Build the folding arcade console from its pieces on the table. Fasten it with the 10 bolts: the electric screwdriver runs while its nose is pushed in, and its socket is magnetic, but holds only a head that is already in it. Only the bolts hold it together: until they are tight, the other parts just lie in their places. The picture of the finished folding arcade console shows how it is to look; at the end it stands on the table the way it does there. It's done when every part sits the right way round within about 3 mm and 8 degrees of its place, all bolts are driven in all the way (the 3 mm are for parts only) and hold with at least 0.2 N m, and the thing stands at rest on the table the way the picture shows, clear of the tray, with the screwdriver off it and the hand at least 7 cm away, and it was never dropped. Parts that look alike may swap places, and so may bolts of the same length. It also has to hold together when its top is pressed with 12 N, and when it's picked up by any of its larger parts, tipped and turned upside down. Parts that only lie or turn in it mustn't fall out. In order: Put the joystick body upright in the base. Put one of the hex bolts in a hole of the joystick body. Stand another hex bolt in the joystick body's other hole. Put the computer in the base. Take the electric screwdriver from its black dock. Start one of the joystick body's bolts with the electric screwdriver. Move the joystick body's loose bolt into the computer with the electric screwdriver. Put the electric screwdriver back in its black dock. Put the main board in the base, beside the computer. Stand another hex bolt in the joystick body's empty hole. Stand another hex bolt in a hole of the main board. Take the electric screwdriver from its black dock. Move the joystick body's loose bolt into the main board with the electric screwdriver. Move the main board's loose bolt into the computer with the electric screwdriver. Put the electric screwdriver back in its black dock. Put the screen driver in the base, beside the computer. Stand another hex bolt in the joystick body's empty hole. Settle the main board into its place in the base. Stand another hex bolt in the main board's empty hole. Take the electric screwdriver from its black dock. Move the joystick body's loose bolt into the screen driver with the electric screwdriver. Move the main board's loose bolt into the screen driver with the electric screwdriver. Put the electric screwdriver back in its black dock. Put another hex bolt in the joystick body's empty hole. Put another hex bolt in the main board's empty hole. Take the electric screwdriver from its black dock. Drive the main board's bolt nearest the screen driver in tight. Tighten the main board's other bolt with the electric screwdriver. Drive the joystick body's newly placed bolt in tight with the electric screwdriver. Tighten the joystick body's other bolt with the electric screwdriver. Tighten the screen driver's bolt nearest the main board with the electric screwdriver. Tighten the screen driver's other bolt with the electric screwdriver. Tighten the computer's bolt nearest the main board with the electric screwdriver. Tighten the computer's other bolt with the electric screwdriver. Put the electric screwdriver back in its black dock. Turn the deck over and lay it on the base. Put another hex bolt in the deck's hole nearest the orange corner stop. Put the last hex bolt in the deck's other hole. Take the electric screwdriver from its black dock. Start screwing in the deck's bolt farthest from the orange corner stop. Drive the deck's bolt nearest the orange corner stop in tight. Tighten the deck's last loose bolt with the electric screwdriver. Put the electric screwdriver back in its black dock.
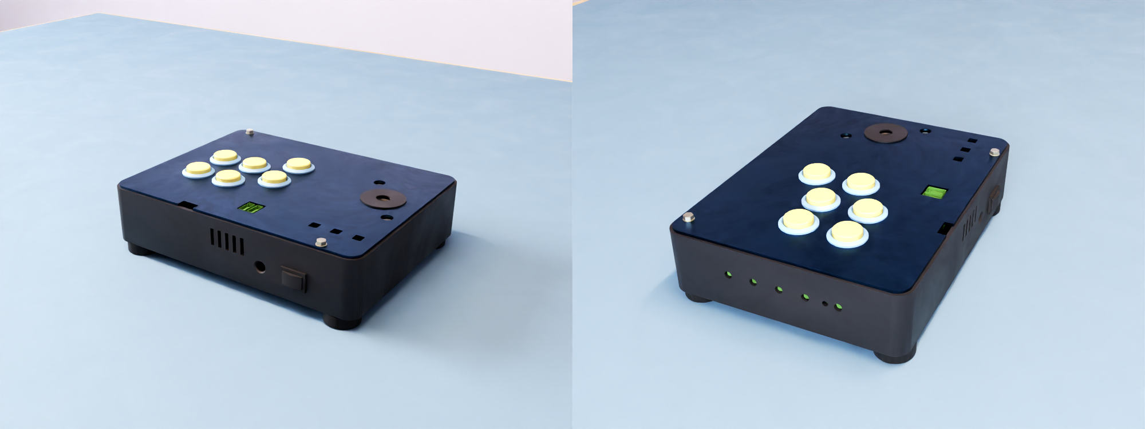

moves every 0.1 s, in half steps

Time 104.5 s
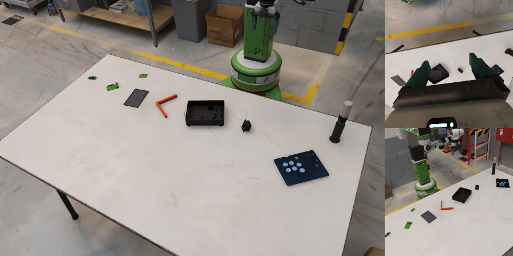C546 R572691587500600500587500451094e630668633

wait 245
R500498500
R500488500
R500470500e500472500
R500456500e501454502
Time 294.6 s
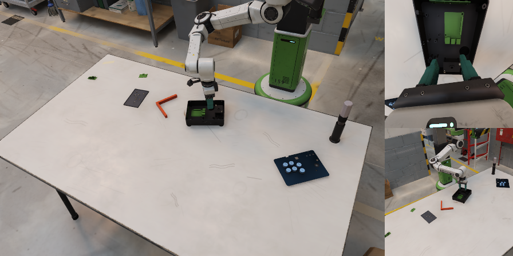C546 R503760538500600500482500598052e501692620

R583474469500440500500
R583474469499440498500
R584476471499438498500
R585476473500438500500
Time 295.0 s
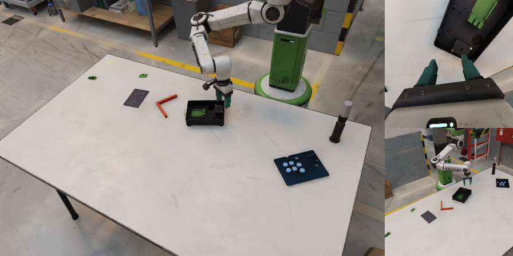C546 R521755532500600500441500580058e496688610

R588474471500438500500e482490429
R587472469499438498500
R585472468499438498500
R586474470500438500500
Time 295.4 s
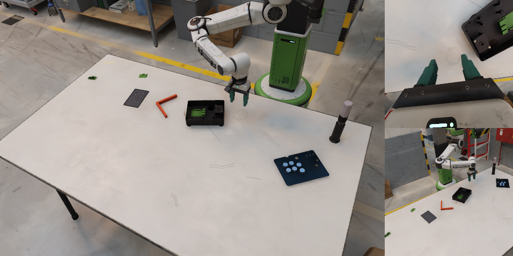C546 R539749525500600500411500545058e492685593

R587474469500438500500
R590472470500438500500
R590472470500438500500e513492384
R588472471502438499500
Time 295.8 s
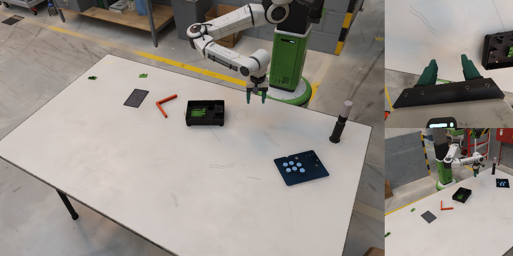C546 R558743519500600500400500500058e493682569

R586472470501438497500
R587474472499436498500
R588478471497438499500
R588478471500438500500
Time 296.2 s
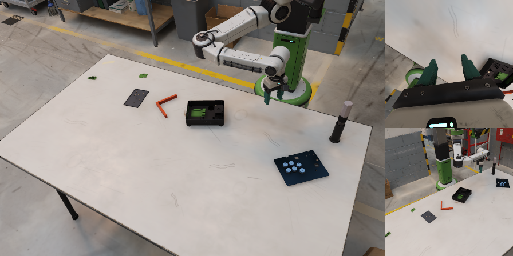C546 R577738512500600500411500454058e501679544

R588476471500438500500
R587474472500438500500e566486404
R583474469500438500500
R585474468500438500500
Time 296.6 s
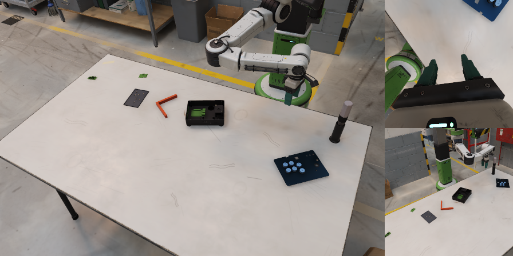C546 R595733506499600500441500419058e515675523

R587474467499438498500
R585474468499438498500
R585474468499438498500
R586474470500438500500
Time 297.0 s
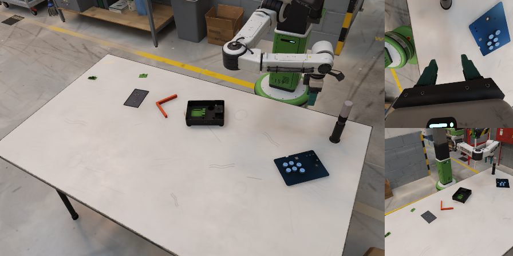C546 R614727499500600500484500401058e532670508

R583474474500438500500
R583474474500438500500
R585474473499438498500
R579476474499444498500e576492473
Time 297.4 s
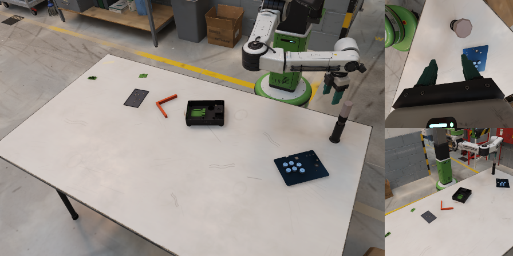C546 R632722493500600500530500405058e550665498

R567482477499452498500
R558488477500458500500
R550494479500464500500
R534500487499476498500
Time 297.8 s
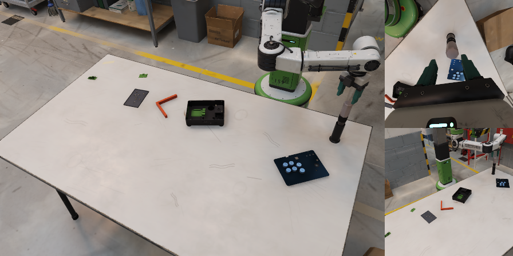C546 R645719488500600501559501419058e563664495

R515512495
R504512500498498501500
hold
R500500500500500500500
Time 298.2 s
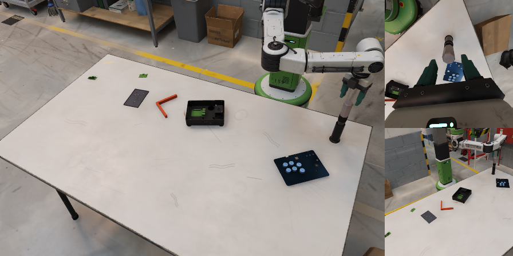C546 R647721488500600500563500422058e565664494

hold
hold
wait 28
R500498500500500500488
R500508500
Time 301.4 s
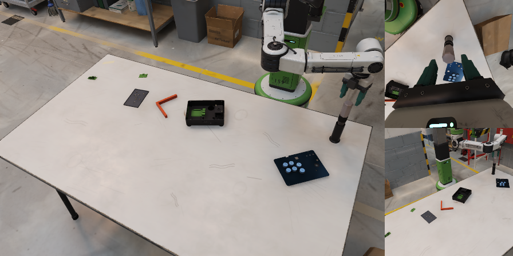C546 R647721487500600500562500422058e565665494

R501526502
R499544503
R499556503
R500556500499500498500
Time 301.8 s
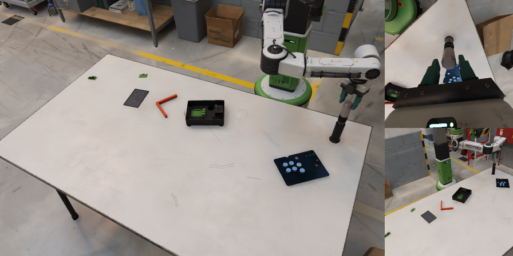C546 R647729488500600500562500422046e565669495

R501552502
R499540503
R501530502
R500516500
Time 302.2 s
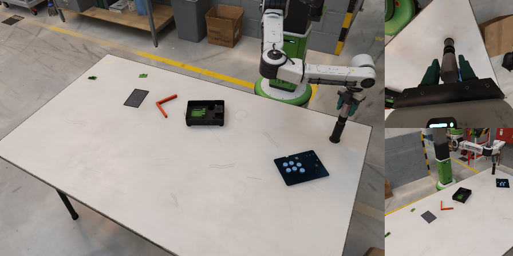C546 R647738488500600500562500422046e565674495

R501506502
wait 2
R500500500
R500500500500500500460
R500500500500500500460
R500498500500500500460
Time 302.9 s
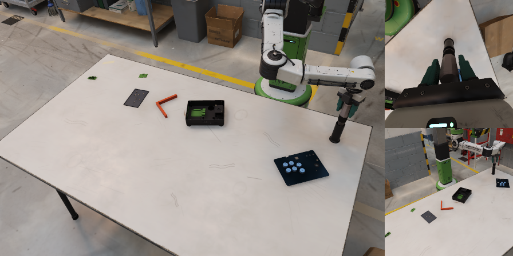C546 R647739488500600500562500422046e565675495

hold
hold
R500500500500500500460
hold
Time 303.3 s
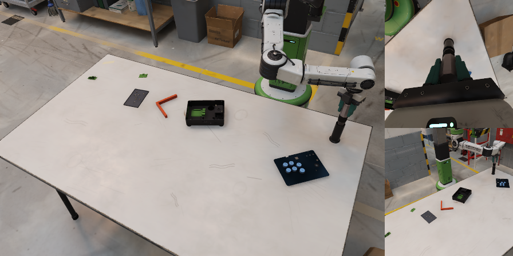C546 R647739488501600500562499422033e565674495

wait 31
R500494500
R500480500
R500456500
R500428500
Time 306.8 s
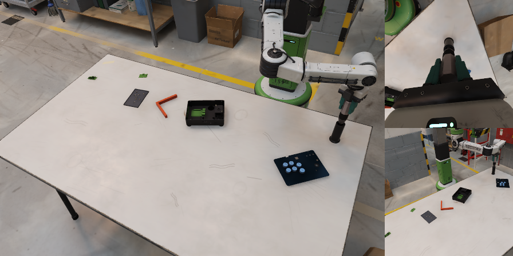C546 R647733488500600500562500422033e565672495

R500414500
R500410500
R500410500e504458498
R500406500
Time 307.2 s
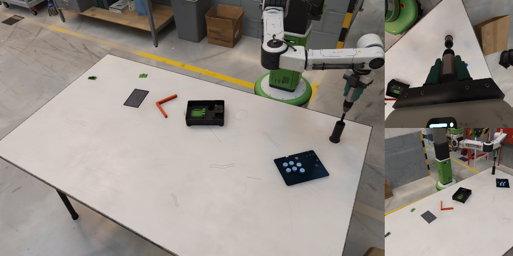C546 R647714488500600500562500422033e565662494

R491410500
R470424502
R445436503
R422450501
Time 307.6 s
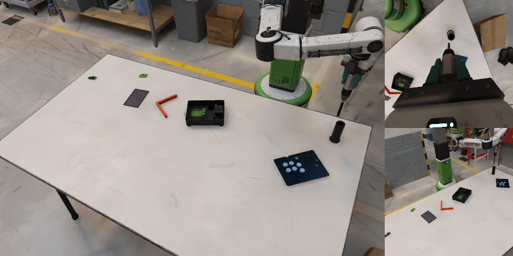C546 R639699488501600500563499422033e559653496

R407458502e412462534
R402462505e407456543
R401464508
R402466510
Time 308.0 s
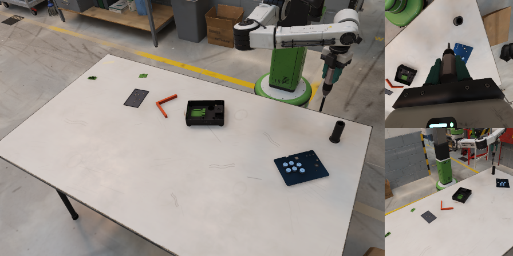C546 R618691489501600500562499422033e540647504

R401474512e412468560
R401482521e412466569
R399490531
R400498537
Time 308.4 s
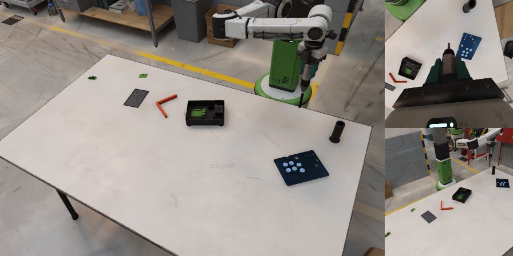C546 R596689494501600500562499422033e521642518

R400506542
R405516546
R408522549
R412524551e435516602
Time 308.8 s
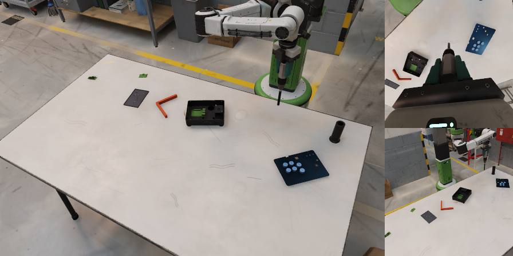C546 R576693504501600500563499422033e504648537

R413524553e443494614
R415524554
R417524553
R417526553
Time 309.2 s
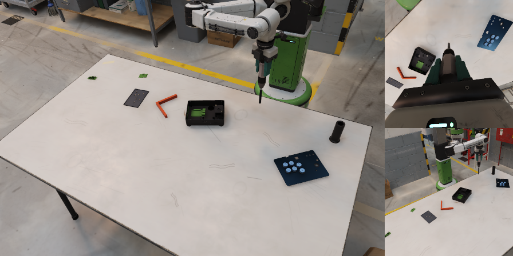C546 R558699516501600500563499422033e493650562

R417526553
R416528556
R414528557
R414528557
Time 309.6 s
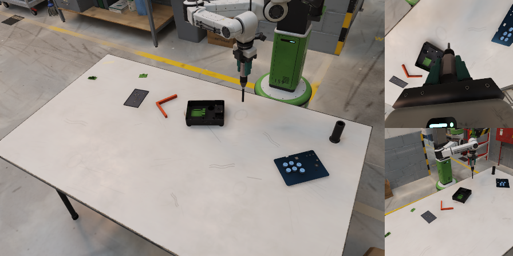C546 R539705528501600500563499422033e489659589

R414528555e514514625
R413528553e523488621
R415526554
R418524551
